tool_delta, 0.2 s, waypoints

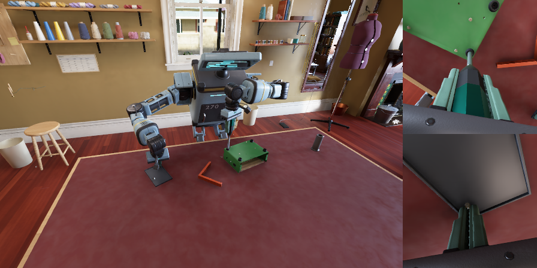R -240 670 792, -13 93 35, -94 0 -34, 2. L 152 471 849, 0 100 1, -75 1 -66, 31. Base. Camera 688, 0 51 86, 100 0 0

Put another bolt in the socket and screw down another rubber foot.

R500500500500500500502 L500499500500501500484 B500500500
